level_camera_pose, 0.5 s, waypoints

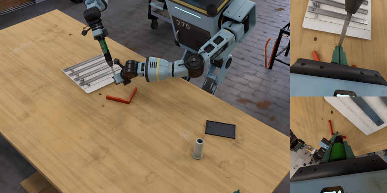R -182 1071 1670, 36 80 -47, 12 46 88, 33. L -110 1209 1577, -36 79 50, 80 -1 60, 1. Base. Camera 2036, 2 64 77, 100 -3 0
R455768668536580453512546588033 L472802644464579550580499560001 B500500500

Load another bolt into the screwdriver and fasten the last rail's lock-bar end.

R455767668536580452512547588000 L472802644464579550580499560013
